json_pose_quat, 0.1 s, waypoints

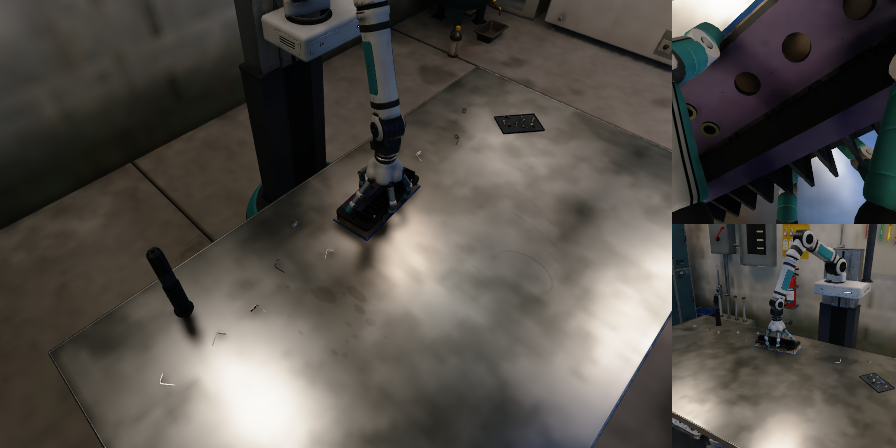R 545 -171 35, 2 1 -100, 99 10 2, 111, tips 0 -76 146, 112 -36 130, 30 49 147, -30 49 147, -113 -36 130. Base. Camera 1099 -891 973, -47 45 -76, 70 71 -1
{"arm": {"position": [0.545, -0.171, 0.035], "rotation": [0.005, 0.671, 0.742, 0.008], "gripper": 0.111, "thumb": [0.000, -0.076, 0.146], "index": [0.112, -0.036, 0.130], "middle": [0.030, 0.049, 0.147], "ring": [-0.030, 0.049, 0.147], "little": [-0.113, -0.036, 0.130]}, "base": [0.000, 0.000, 0.000]}

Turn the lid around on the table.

{"arm": {"position": [0.548, -0.171, 0.044], "rotation": [0.006, 0.671, 0.741, 0.009], "gripper": 0.096, "thumb": [0.000, -0.039, 0.144], "index": [0.102, -0.033, 0.138], "middle": [0.029, 0.023, 0.143], "ring": [-0.029, 0.023, 0.143], "little": [-0.105, -0.034, 0.136]}}
